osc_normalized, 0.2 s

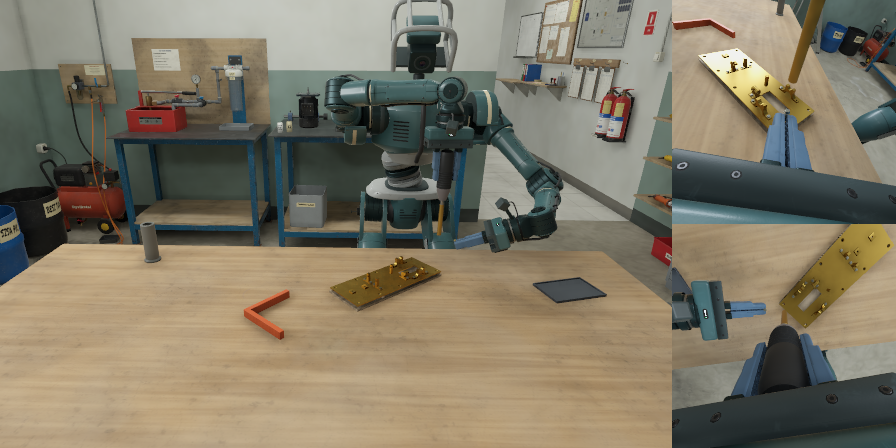R 487 0 1049, 2 0 -100, 5 -100 0, 37. L 500 54 865, -21 -90 -39, -97 23 0, 2. Base. Camera 1585 -283 1347, -93 1 -37, 0 100 0

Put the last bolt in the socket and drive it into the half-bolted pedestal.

[0.000, 0.000, 0.000, 0.000, 0.000, 0.000, 0.50, -0.025, -0.119, -0.025, -0.244, 0.063, 0.025, 1.00, 0.000, 0.000, 0.000]
